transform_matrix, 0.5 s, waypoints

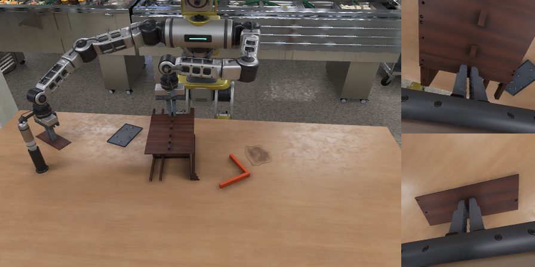R 384 -634 16, 0 0 -100, -49 -87 0, 7. L 384 -81 174, -1 1 -100, 10 -99 -1, 7. Base. Camera 1437 143 888, -79 -8 -61, -9 100 -1
right matrix: 0.874 -0.487 0.003 0.384 -0.487 -0.874 -0.003 -0.634 0.004 0.001 -1.000 0.016; gripper: 0.007
left matrix: 0.995 0.103 -0.008 0.384 0.104 -0.995 0.013 -0.081 -0.007 -0.014 -1.000 0.174; gripper: 0.007
base: 0.000 0.000 0.000

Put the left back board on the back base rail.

right matrix: 0.873 -0.487 0.002 0.384 -0.487 -0.873 -0.003 -0.634 0.003 0.002 -1.000 0.016; gripper: 0.000
left matrix: 0.995 0.103 -0.006 0.384 0.103 -0.995 0.014 -0.081 -0.005 -0.014 -1.000 0.175; gripper: 0.000
